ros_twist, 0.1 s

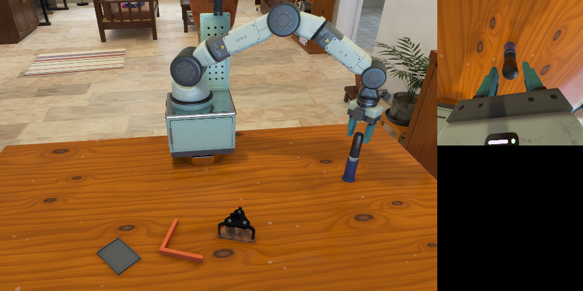R 237 536 190, 0 0 -100, 84 54 0, 52. Camera 1198 -45 817, -83 8 -55, 10 99 -1

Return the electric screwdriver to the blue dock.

twist: {linear: {x: 0.001, y: -0.004, z: 0.129}, angular: {x: 0.00, y: 0.00, z: 0.00}}
gripper: {position: 0.052}
